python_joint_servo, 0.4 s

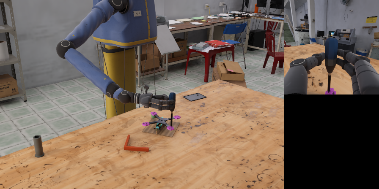R joints 28 64 -54 83 16 24 157, 908 -505 207, 84 54 -2, 54 -84 0, 28, tips 0 -28 177, 15 22 178, -15 22 178. Torso joints 807. Base. Camera 1926 -1694 893, -67 64 -38, 69 72 0
arm.servo_j([0.487, 1.123, -0.948, 1.455, 0.272, 0.420, 2.744])
arm.gripper.move(0.028)
arm.move_thumb(0.000, -0.028, 0.177)
arm.move_index(0.015, 0.022, 0.178)
arm.move_middle(-0.015, 0.022, 0.178)
torso.move(0.807)
base.move(0.000, 0.000, 0.000)

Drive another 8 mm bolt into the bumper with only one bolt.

arm.servo_j([0.486, 1.120, -0.947, 1.450, 0.273, 0.424, 2.743])
arm.gripper.move(0.013)
arm.move_thumb(0.000, -0.004, 0.168)
arm.move_index(0.015, 0.003, 0.171)
arm.move_middle(-0.015, 0.004, 0.171)
